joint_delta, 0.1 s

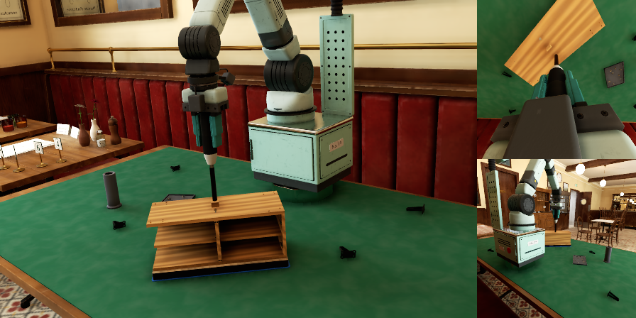R joints -3 24 11 108 -6 49 3, 441 59 289, 0 0 -100, 24 -97 0, 33. Camera 1178 846 573, -69 -66 -30, -67 74 -8

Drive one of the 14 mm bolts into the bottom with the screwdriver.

R499504499503498495502467
